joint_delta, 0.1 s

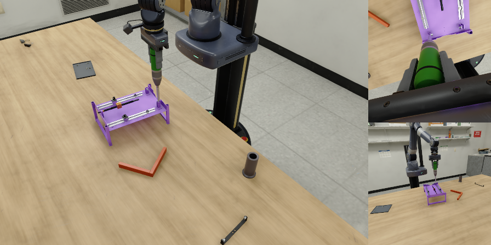R joints -25 30 93 0 57 30, 443 181 285, 0 0 -100, -8 -100 1, 36. Torso joints 589. Base. Camera 935 977 842, -46 -58 -67, -79 61 1

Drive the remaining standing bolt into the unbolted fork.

R500483488501528499464
